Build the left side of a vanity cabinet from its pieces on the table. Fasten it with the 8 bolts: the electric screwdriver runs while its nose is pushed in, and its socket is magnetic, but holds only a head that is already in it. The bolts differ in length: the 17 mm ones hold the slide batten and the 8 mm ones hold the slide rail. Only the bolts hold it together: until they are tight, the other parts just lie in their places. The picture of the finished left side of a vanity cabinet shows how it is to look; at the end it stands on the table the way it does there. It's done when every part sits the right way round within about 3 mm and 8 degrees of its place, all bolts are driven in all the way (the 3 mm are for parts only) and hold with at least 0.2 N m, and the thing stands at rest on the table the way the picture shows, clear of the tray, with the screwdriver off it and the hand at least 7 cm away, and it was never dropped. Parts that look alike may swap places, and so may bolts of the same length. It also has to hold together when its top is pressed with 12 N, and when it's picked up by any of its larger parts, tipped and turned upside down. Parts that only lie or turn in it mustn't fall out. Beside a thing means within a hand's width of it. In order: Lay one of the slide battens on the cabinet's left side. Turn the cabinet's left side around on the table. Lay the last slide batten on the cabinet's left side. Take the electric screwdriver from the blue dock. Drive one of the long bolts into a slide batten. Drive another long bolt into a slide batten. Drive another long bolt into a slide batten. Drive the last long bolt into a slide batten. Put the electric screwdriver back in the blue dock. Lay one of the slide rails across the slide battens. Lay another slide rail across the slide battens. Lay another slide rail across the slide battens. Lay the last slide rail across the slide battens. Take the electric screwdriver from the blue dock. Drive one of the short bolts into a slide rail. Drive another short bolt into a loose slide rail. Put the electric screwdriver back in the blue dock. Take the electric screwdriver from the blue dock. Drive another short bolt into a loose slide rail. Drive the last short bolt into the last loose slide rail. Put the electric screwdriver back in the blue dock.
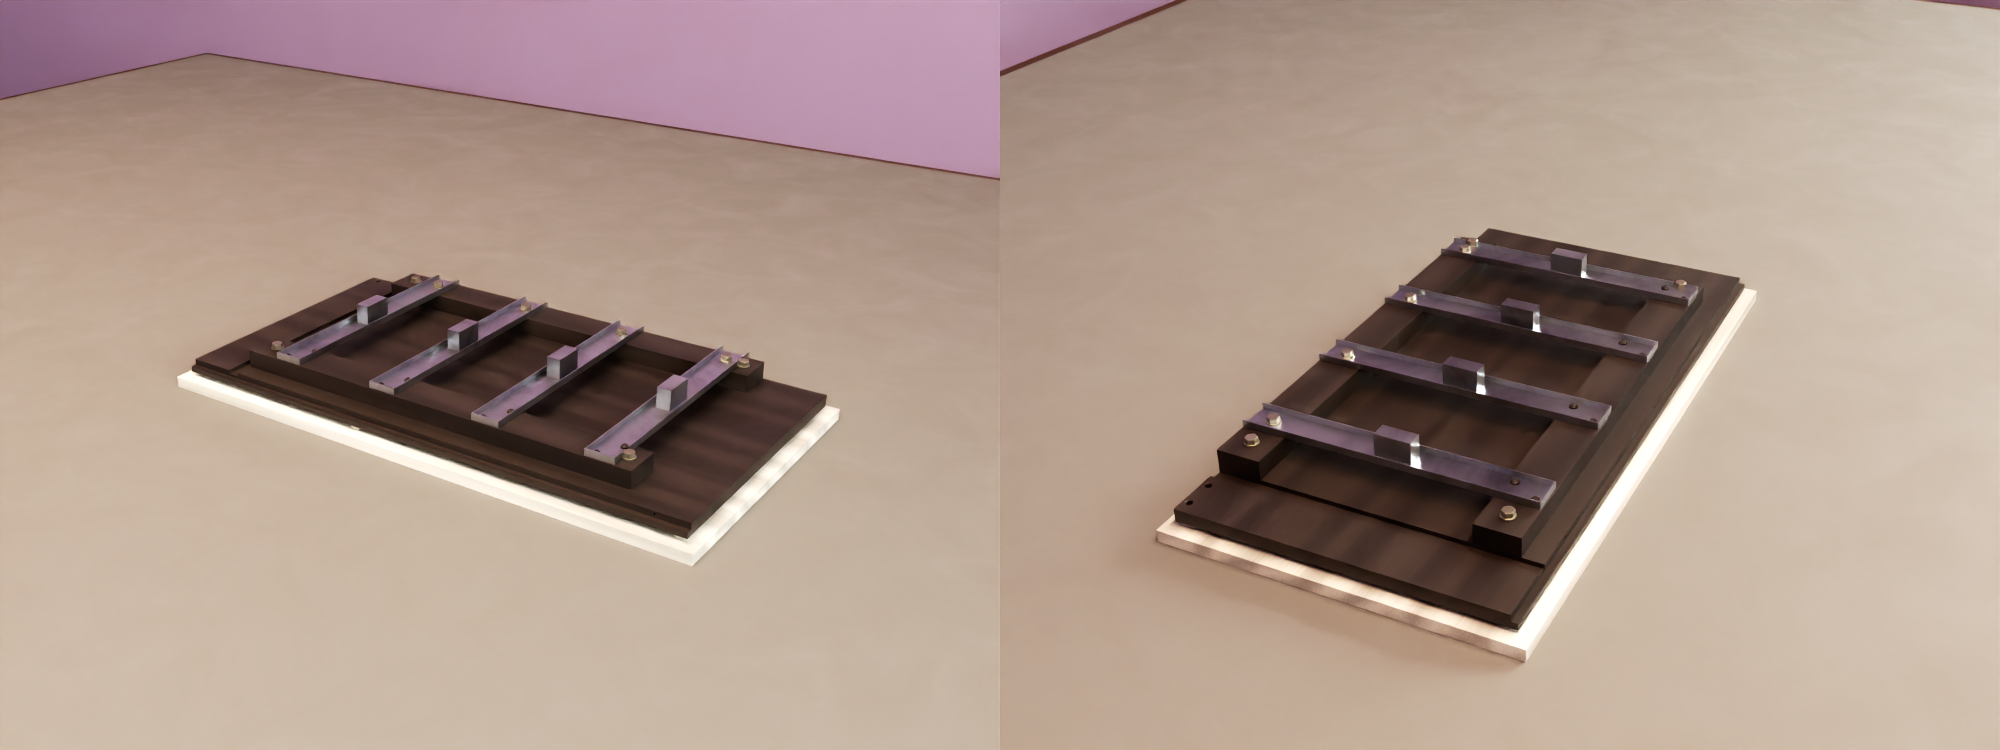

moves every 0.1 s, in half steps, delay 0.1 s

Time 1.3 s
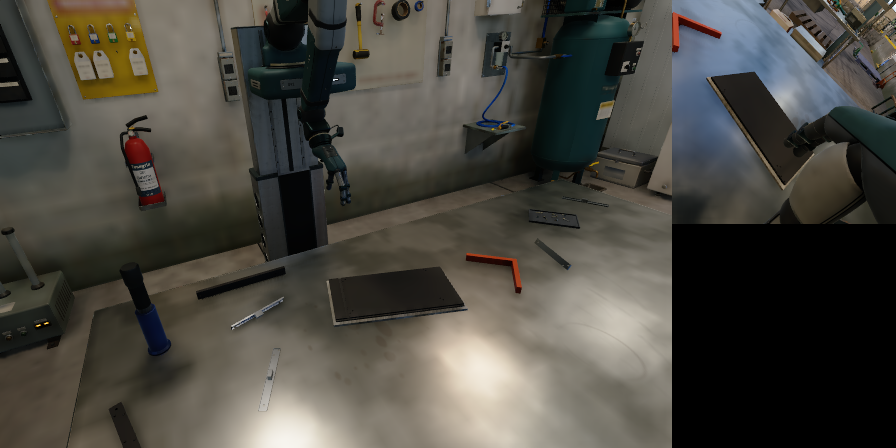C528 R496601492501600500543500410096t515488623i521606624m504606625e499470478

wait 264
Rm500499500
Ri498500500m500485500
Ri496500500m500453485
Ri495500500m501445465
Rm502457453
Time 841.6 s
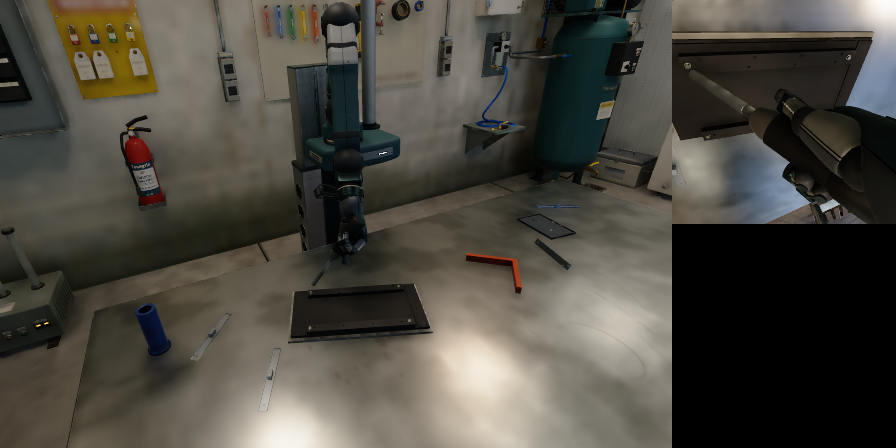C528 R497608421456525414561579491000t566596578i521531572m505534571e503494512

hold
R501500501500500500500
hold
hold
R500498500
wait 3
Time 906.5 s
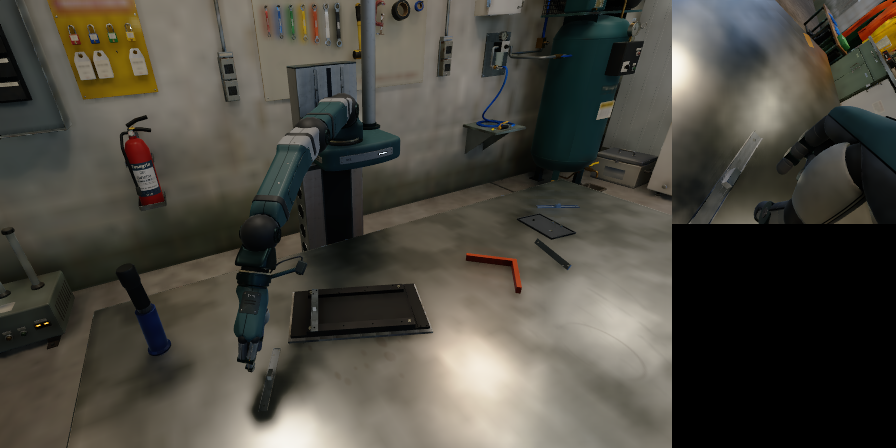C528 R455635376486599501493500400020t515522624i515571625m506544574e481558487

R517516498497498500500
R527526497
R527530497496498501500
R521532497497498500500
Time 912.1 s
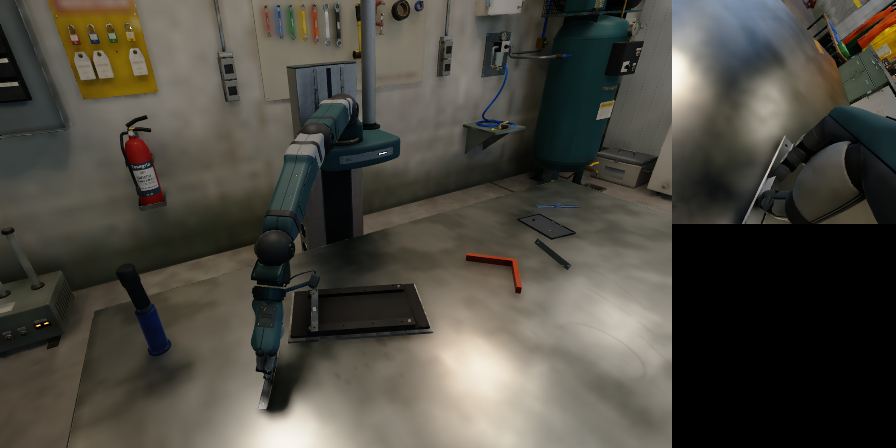C528 R461641375486599497495497400006t516533624i516561625m507545563e484557486

R514420517
R536438535501498499500
R555468556503496497500
R567490569502496496500
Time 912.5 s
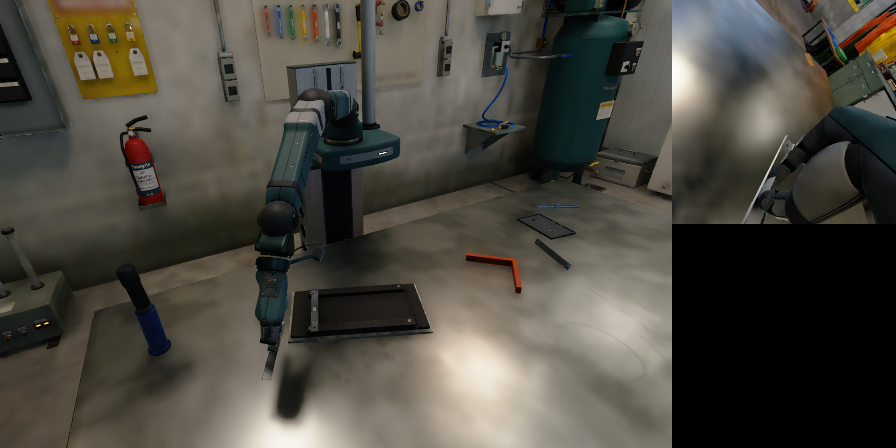C528 R469628384487599497497497400006t516533624i516561625m507545563e486535489

R571498573502496496500
R572500578502496496500
R571500579502496496500i501492498
R567502580502496496500
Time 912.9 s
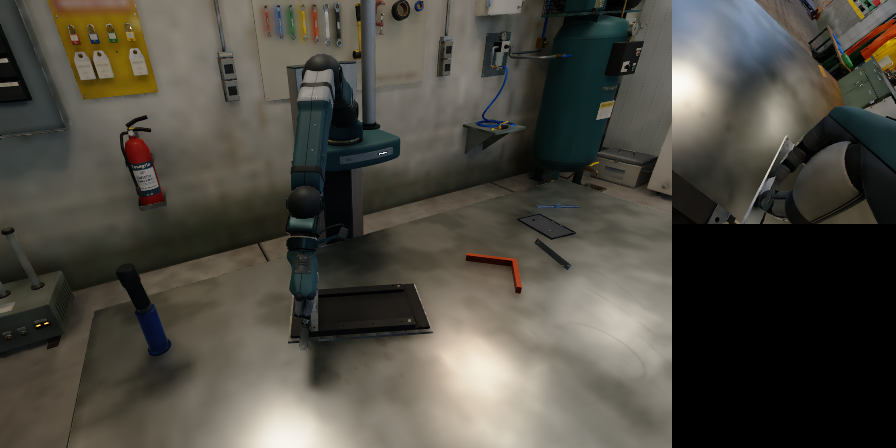C528 R482628398490599497500497400006t516533624i516561625m507545563e492518494

R562504581502496496500
R558504580502496496500
R554504575502496496500
R538514552
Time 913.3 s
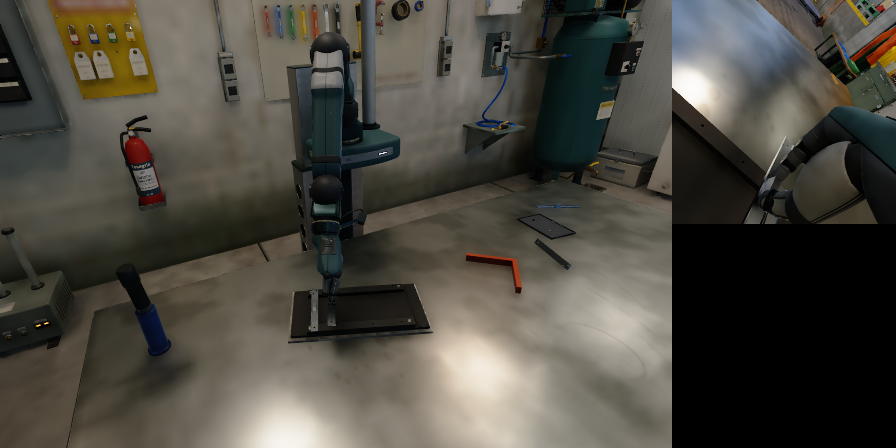C528 R494629415493600496502496400005t516533624i515561625m507545563e497508500

R520526528
R508524509501500499500
hold
hold
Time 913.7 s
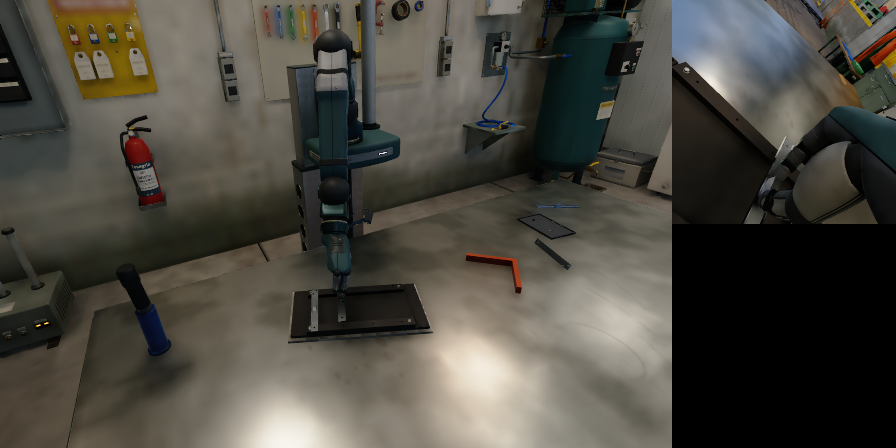C528 R497633418494600497503497400005t516533624i515561625m507545563e499509499

hold
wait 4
Ri502491497
hold
hold
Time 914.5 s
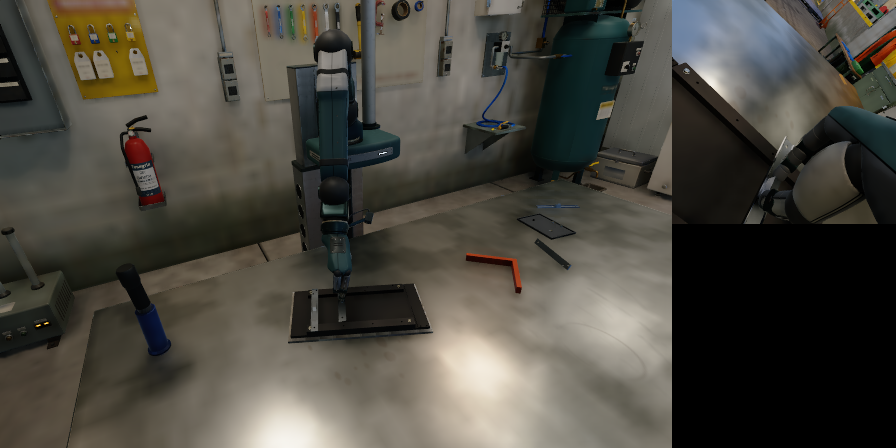C528 R497633418494600497503497400005t516533624i516561625m507545563e499509499

hold
hold
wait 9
R500502500
R499512501
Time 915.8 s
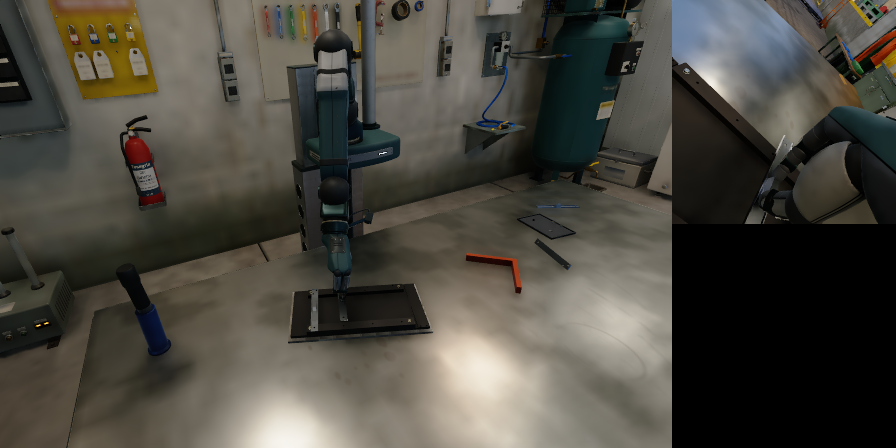C528 R497633418494600497503497400005t516533624i516561625m507545563e499509499

R499522501500498503500
R499526501500496503500
R500522500500496503500
R500514500
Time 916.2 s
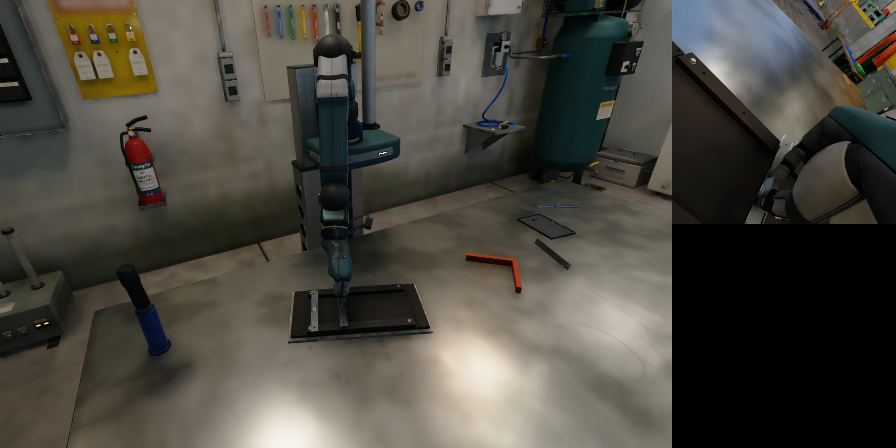C528 R497638418492600497505497400005t516533624i516561625m507545563e498512497

hold
hold
hold
hold
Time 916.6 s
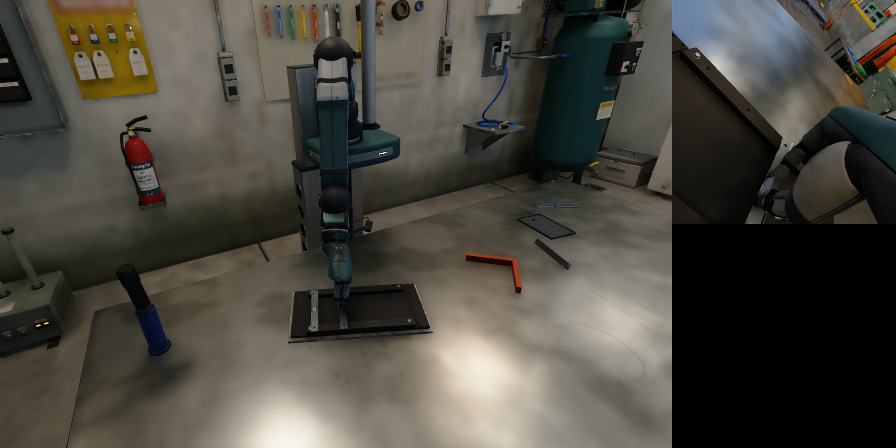C528 R497638418492600497505497400005t516533624i516561625m507545563e498513497

R500500500
R500504500
R500506500t502509497
R501506501
R501506501
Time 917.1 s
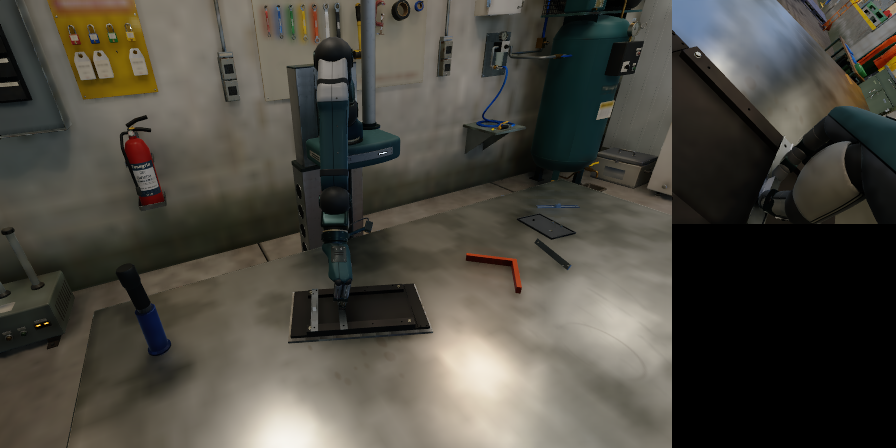C528 R497639418492600497505497400005t516533624i516560625m507545563e498513497

hold
R503506500t501508498
hold
R500506500
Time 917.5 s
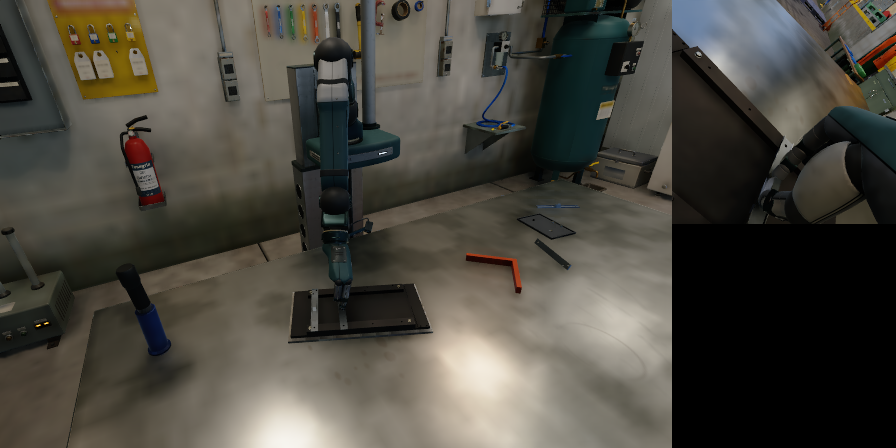C528 R497639418492600496505497400005t516533624i516560625m507545563e499513497

R501506499
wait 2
R501508501t502509498i500492498
hold
R503508503
R500508503
hold
Rt503508498
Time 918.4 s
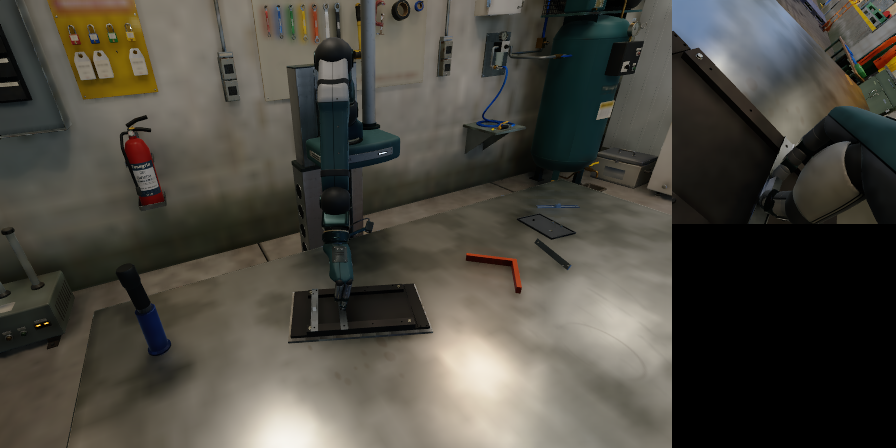C528 R497639418492600496505497400005t515533624i515561625m507545563e499513497

hold
R499508501
hold
R501508501
Rt501505499i501494499
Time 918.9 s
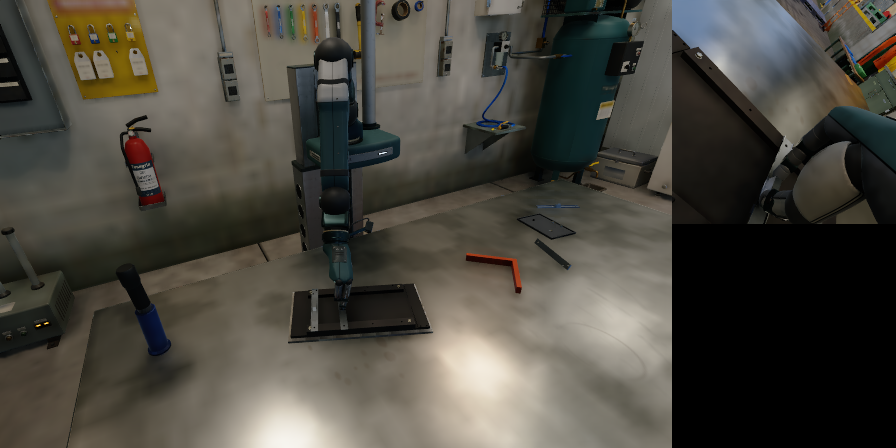C528 R497639418492600496505497400005t516533624i515561625m507545563e499513497

Rt500501500i500499500
Rt500498500i500502500
Rt501496500i500504500
Rt501495500
R500506500
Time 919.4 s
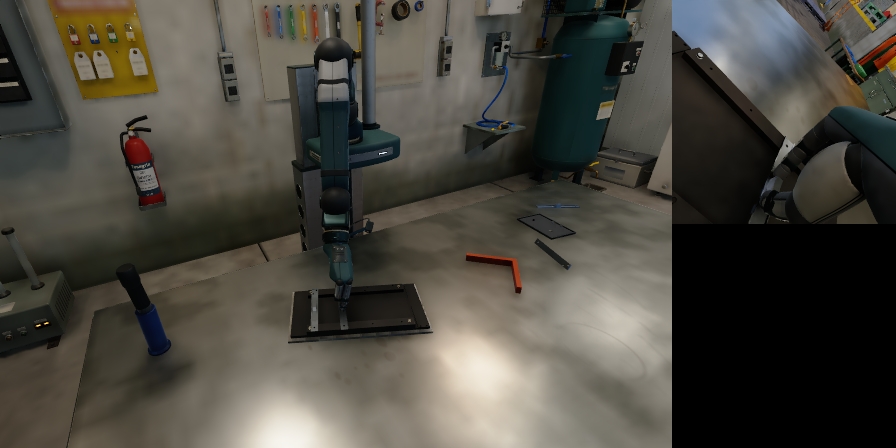C528 R497639418492600496505497400008t515532623i515565625m507545563e499513497

Rt501495501
Rt501495501
Rt501495501
Rt501495501
R500504503t501495502
Rt501494502
R501502501
hold
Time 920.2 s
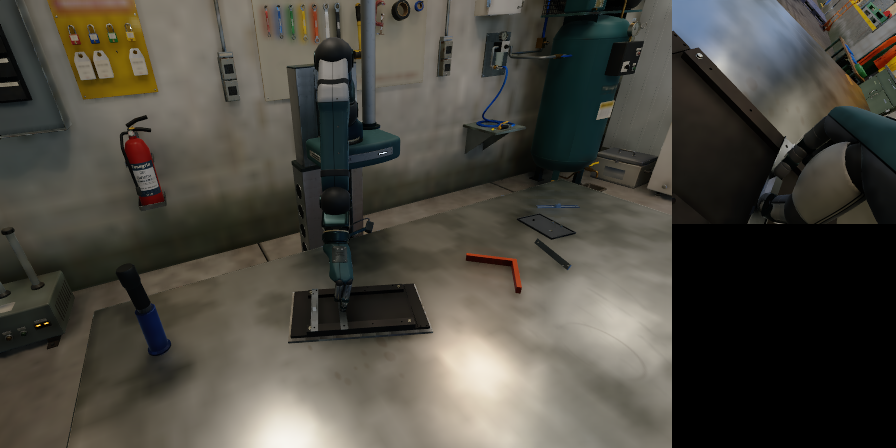C528 R497639418492600497505497400012t516529624i515566626m507545563e499513497

Rt501495501
hold
hold
Rt500497500
hold
hold
R499504501t500498500
hold
Rt500499500
hold
hold
Rt499500500
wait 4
Rt499500501
Rt499501501
hold
hold
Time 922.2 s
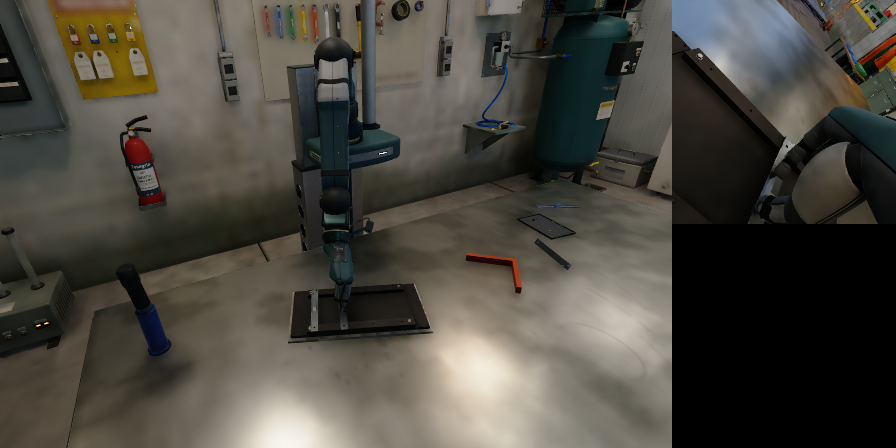C528 R497639418492600497505497400012t515529624i515566626m507545563e499513497

hold
Rt498501499
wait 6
Rt500499500
hold
hold
Rt501499501
hold
hold
Rt501499500
hold
R500504500
R496504498
Rt500503501i500495500m500499512
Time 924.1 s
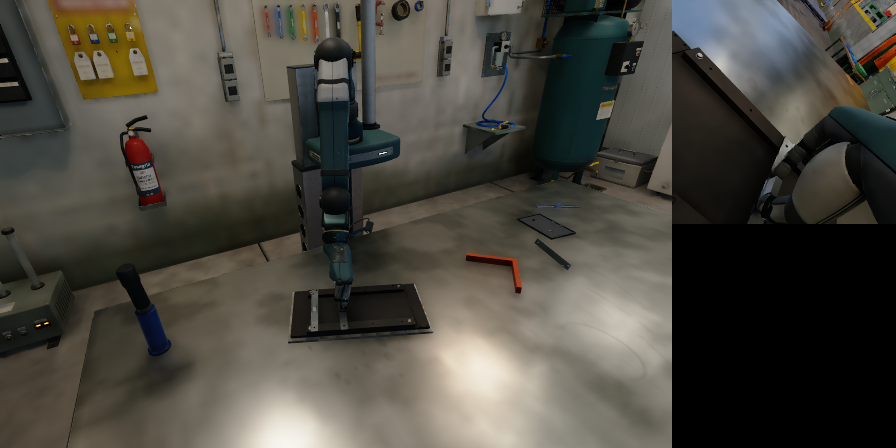C528 R497639418492600497505497400012t516528624i515566626m507545563e498513497

hold
Ri501494500
R499506499t499505500
Rt499506500i500499500
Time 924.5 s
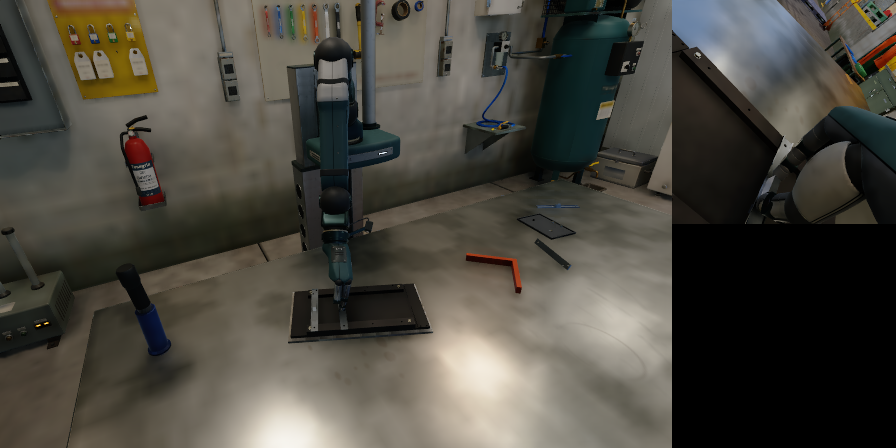C528 R497639418492600497505497400008t516530625i516561626m507544574e498513497

Rt499507499
Rt499504499i500495499m500500499
Rt500506498i501490497m500500498
R500506500t501510497i502485496m500500497
R501508501m500500497
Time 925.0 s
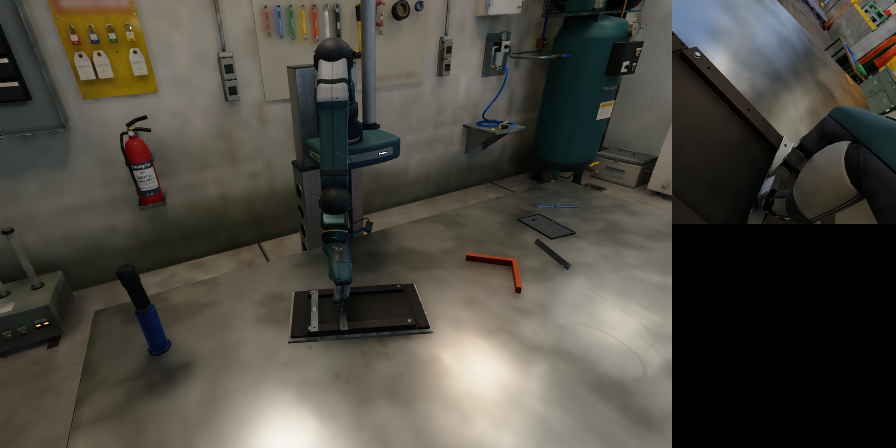C528 R497639418492600497505497400005t515532625i515560626m507544572e498513497

R503508503t501511497i502487496m500500497
R503508503i502488496m500500497
R503508503m500500497
R504508502m500500497
Rt502510497m500500497
Rm500500497
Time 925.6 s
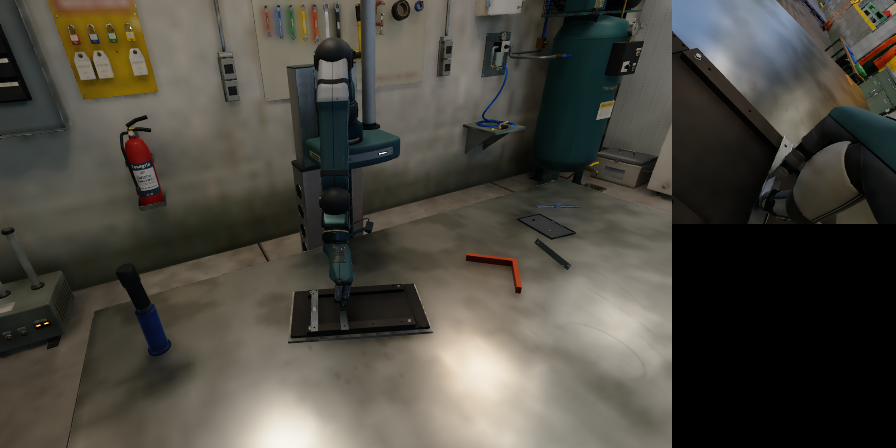C528 R497639418492600497505497400005t514533625i515560626m507544567e499513497

R504508502m500500497
Rm500500497
R504508504m500500497
R503508506500500500500t503511497m500501498
hold
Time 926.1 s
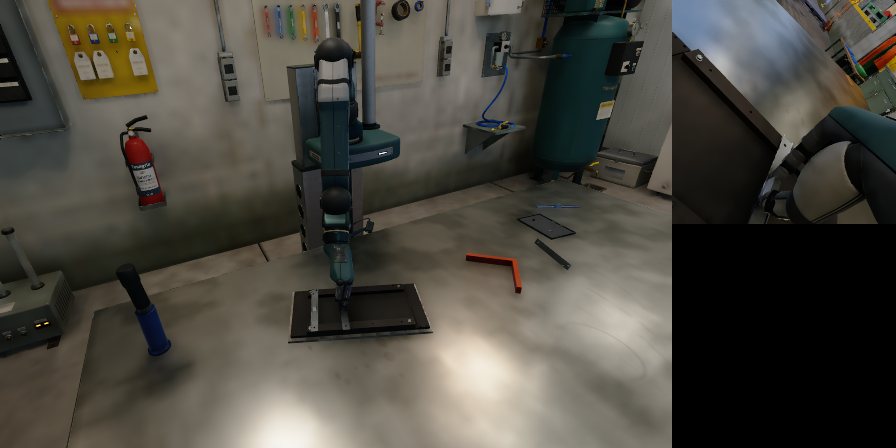C528 R498639418492600496505497400005t514533624i515560626m507545563e499513497

R498508504t503510497
hold
R499508501
hold
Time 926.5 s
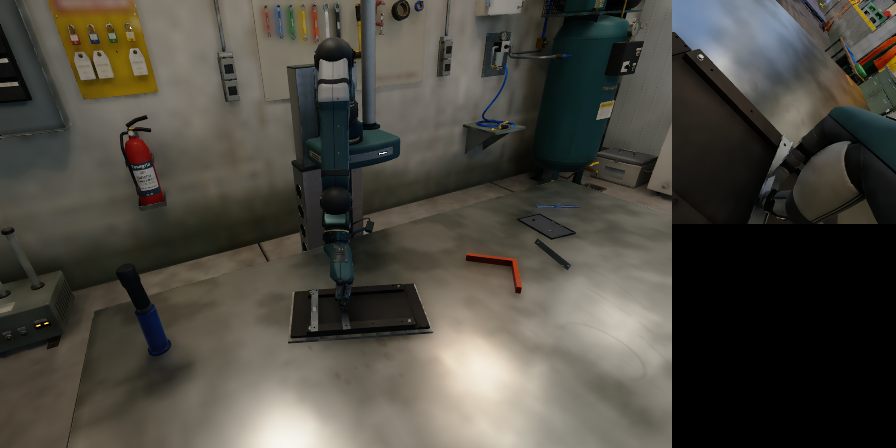C528 R498639418492600496505497400006t514533624i515561626m507545563e499513497

hold
R501508501t501505499i501494498
Rt500501500i500501500
Rt500498500i500502500
Rt500495500i499504500
Rt501492500i500507499m500500502
Rt501491500m500498506
Rt501490501i500503500m500499504
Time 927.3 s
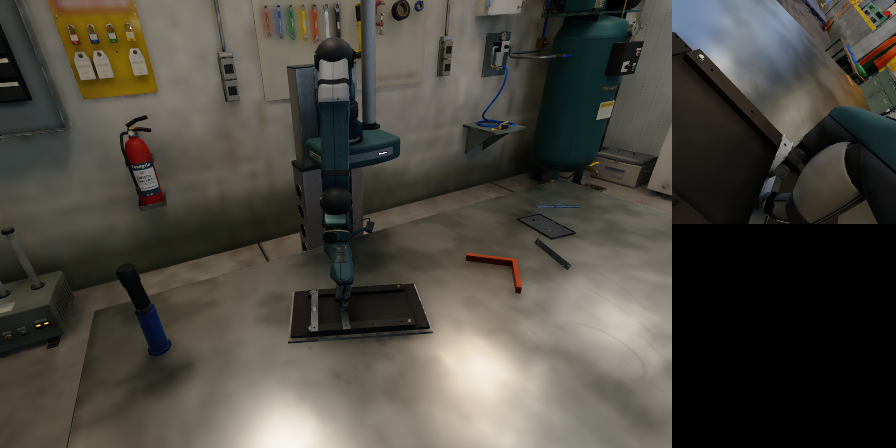C528 R498639418492600496505497400010t514531623i515566626m507545564e499513497

Rt501490501m499499508
Ri500499500
R500504503t501492502m500500502
Rt501498501m500500503
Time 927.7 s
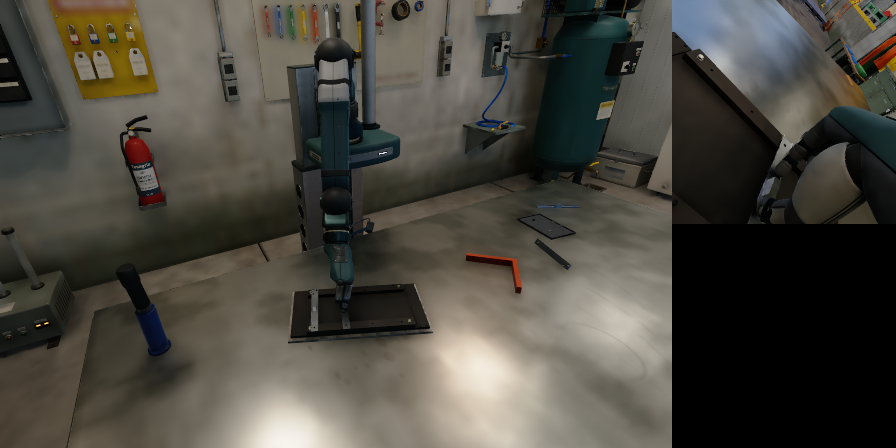C528 R498639418492600497505497400018t515523624i515568626m506544572e499514497

Rt501499501
Rt501500501
Rt501501501
hold
R500504500t501501500
Rt501501500
Rt501502499
hold
Rt500503499
hold
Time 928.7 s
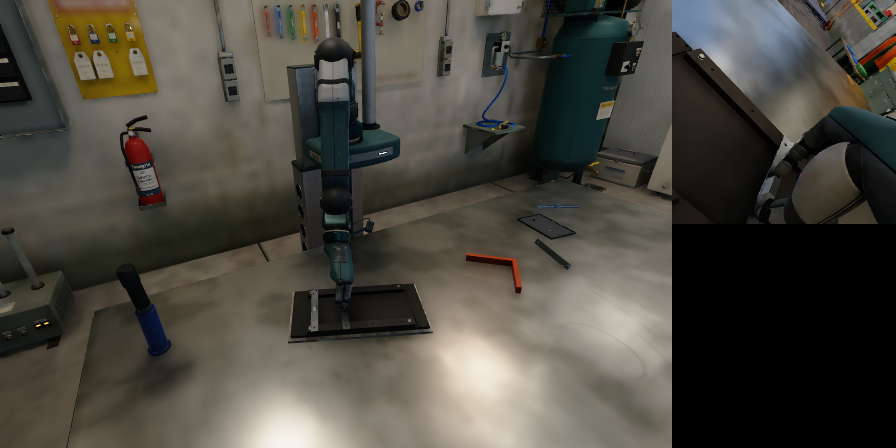C528 R498639418492600497505497400015t515526624i515568625m506543574e499513497

hold
Rt500502500
Rt500502500
hold
Rt500503500
hold
hold
hold
Rt500501500
hold
hold
hold
hold
Rt501500500
hold
hold
hold
hold
Rt500499500
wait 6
R500496500
R501486501
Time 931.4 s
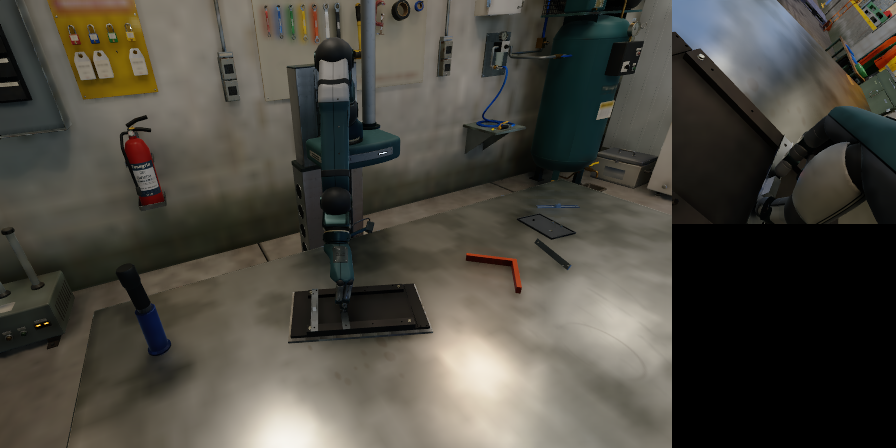C528 R498639418492600497505497400015t515526624i515568625m506543574e499513497

R493474501
R482466501500502500500
R475468499500504500500
R475472496500506500500
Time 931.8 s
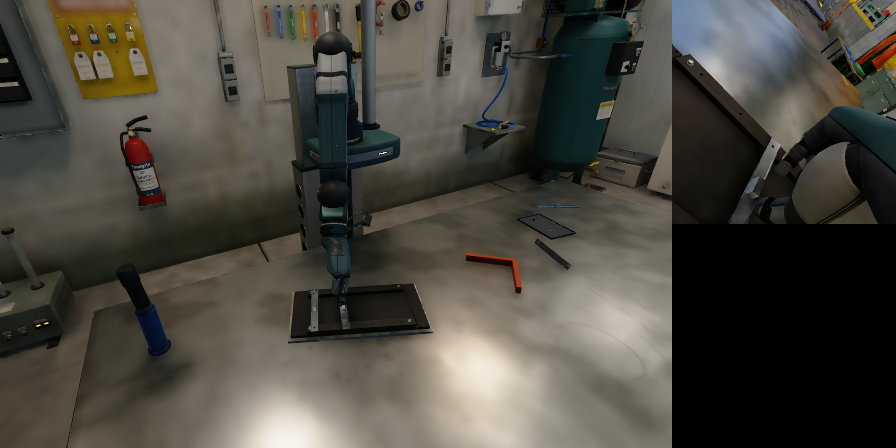C528 R494632418492600497503497400015t515526624i515568625m506543574e498509499

R482480498
hold
hold
R497500500
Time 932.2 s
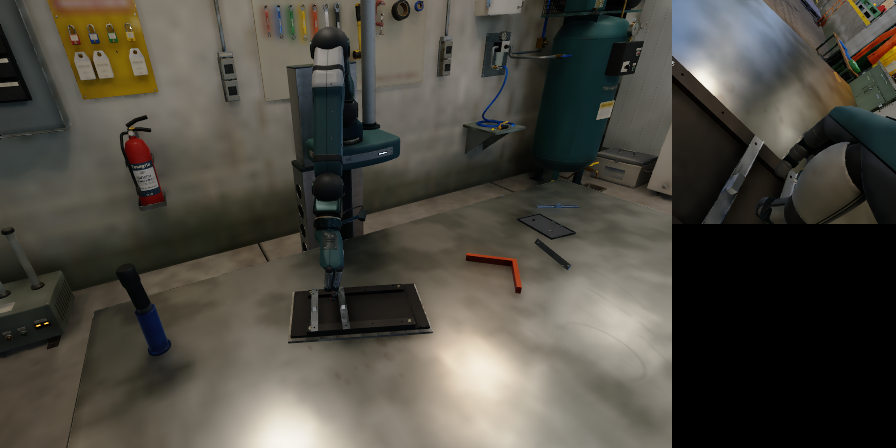C528 R493630418492600497502497400015t515526624i515568625m506543574e497507501

hold
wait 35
Rt500501500i500499500
Rt501506497i500495501
Rt504517483i501488500
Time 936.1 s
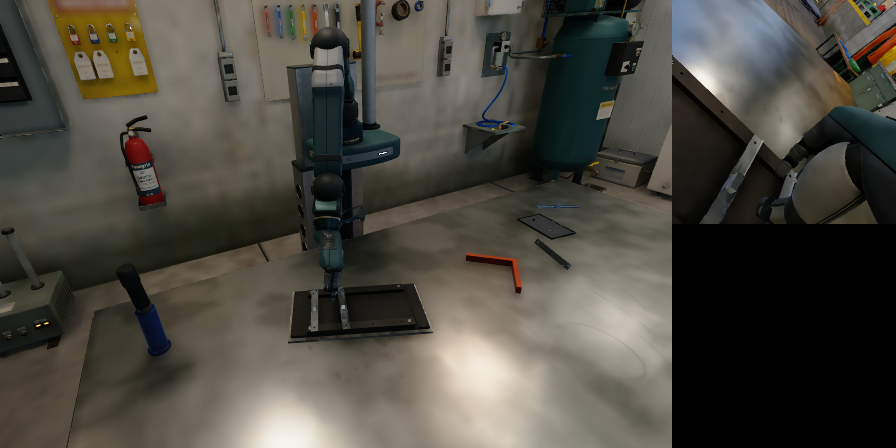C528 R492630418492600497502497400013t515527624i515567626m506543574e496507501

Rt505519469i501484500
Rt505513462i502485498
Rt502502474i501492499
Rt501498486i501497499
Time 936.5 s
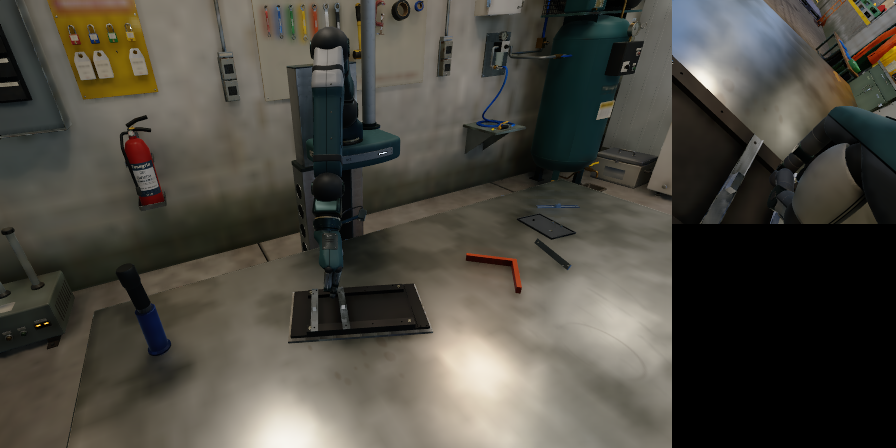C528 R492630418492600497502497400000t521545589i517550625m506543574e496507501

Ri500498499
hold
Rt500500498
Rt500500498
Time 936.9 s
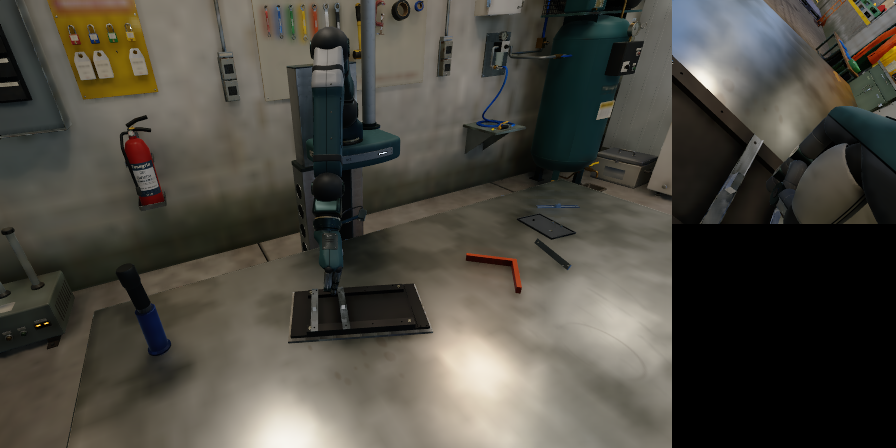C528 R492630418492600497502497400000t521543583i518546624m506543574e496507501

Ri500502501
R506502497499500499500t500501498i500502501
R520508484493502496500t500501498
R538514470489504491500
R548520466485504490500
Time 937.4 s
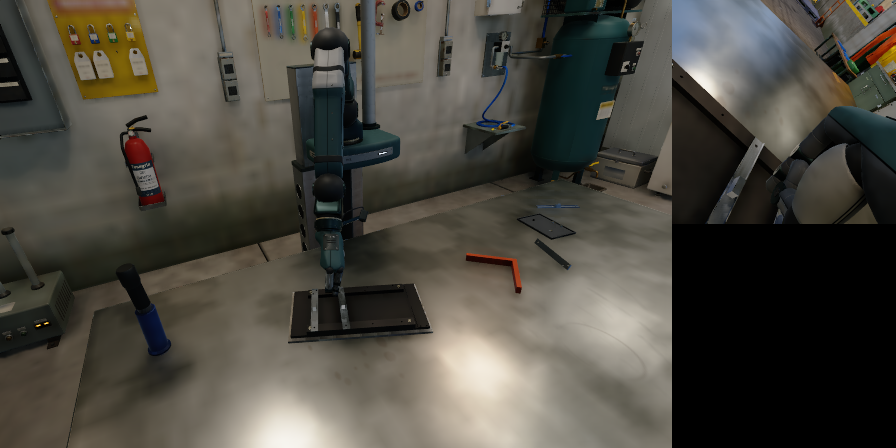C528 R495631416494600494501494400000t521544581i518547624m506544574e498510499

R546524471486504488500
R528528483
R512532495
R503522500497500500500
